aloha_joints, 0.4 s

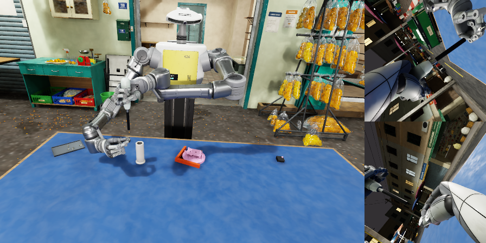R joints 20 30 -7 80 137 -50 3, 665 -186 176, -8 95 30, 100 7 7, 0, tips 19 45 122, 20 56 123, 7 48 68, -11 46 60. L joints 78 23 -76 95 -3 -47 -3, 728 -183 375, 99 -4 -10, 5 99 10, 0, tips 19 -51 133, 17 -65 134, 7 -41 79, -10 -36 73. Torso joints 713. Base. Camera 1391 39 628, -90 -1 -43, -3 100 5
[1.354, 0.400, -1.327, 1.659, -0.051, -0.817, -0.060, 0.00, 0.019, -0.051, 0.133, 0.017, -0.065, 0.134, 0.007, -0.041, 0.079, -0.010, -0.036, 0.073, 0.350, 0.532, -0.115, 1.399, 2.399, -0.866, 0.052, 0.00, 0.019, 0.045, 0.122, 0.020, 0.056, 0.123, 0.007, 0.048, 0.068, -0.011, 0.046, 0.060, 0.713, 0.000, 0.000, 0.000]

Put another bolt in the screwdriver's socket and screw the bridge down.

[1.311, 0.377, -1.351, 1.636, -0.113, -0.836, -0.033, 0.00, 0.019, -0.054, 0.132, 0.017, -0.063, 0.133, 0.007, -0.043, 0.074, -0.010, -0.041, 0.066, 0.349, 0.532, -0.114, 1.402, 2.400, -0.864, 0.055, 0.00, 0.019, 0.049, 0.120, 0.021, 0.053, 0.121, 0.007, 0.048, 0.068, -0.011, 0.046, 0.060, 0.712, 0.000, 0.000, 0.000]
